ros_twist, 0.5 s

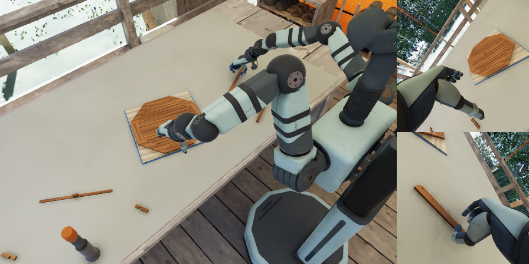R 660 -191 26, -1 0 -100, 91 42 -1, 14, tips 14 21 91, 14 58 92, 5 37 62, -9 34 55. L 400 394 254, 0 -1 -100, -100 0 0, 81, tips 13 10 103, 18 -89 104, 3 -89 105, -11 -90 102. Base. Camera -73 680 994, 48 -39 -79, -66 -75 -4

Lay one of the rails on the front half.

right_twist: {linear: {x: 0.002, y: -0.002, z: -0.027}, angular: {x: 0.00, y: 0.00, z: 0.00}}
right_gripper: {position: 0.014}
right_thumb: {thumb_x: 0.000, thumb_y: 0.000, thumb_z: 0.000}
right_index: {index_x: 0.000, index_y: 0.000, index_z: 0.000}
right_middle: {middle_x: 0.000, middle_y: 0.000, middle_z: 0.000}
right_ring: {ring_x: 0.000, ring_y: 0.000, ring_z: 0.000}
left_twist: {linear: {x: 0.000, y: 0.000, z: 0.000}, angular: {x: 0.00, y: 0.00, z: 0.00}}
left_gripper: {position: 0.081}
left_thumb: {thumb_x: 0.000, thumb_y: 0.000, thumb_z: 0.000}
left_index: {index_x: 0.000, index_y: 0.000, index_z: 0.000}
left_middle: {middle_x: 0.000, middle_y: 0.000, middle_z: 0.000}
left_ring: {ring_x: 0.000, ring_y: 0.000, ring_z: 0.000}
cmd_vel: {linear: {x: 0.000, y: 0.000}, angular: {z: 0.000}}
